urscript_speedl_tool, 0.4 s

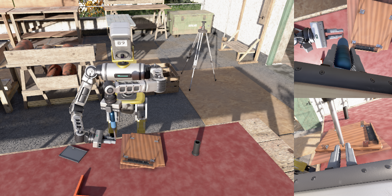R -204 925 963, 98 19 3, 3 0 -100, 14. L -195 751 963, 1 100 0, 97 -1 -24, 32. Base. Camera 1005, 0 53 85, 100 0 0

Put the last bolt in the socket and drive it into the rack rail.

speedl(in_tool([-0.005, 0.000, -0.018, 0.00, -0.01, 0.00]), a=5) # right
rq_move(223) # right
speedl(in_tool([-0.009, 0.016, -0.021, 0.00, 0.00, -0.03]), a=5) # left
rq_move(203) # left
set_base([0.000, 0.000, 0.000])
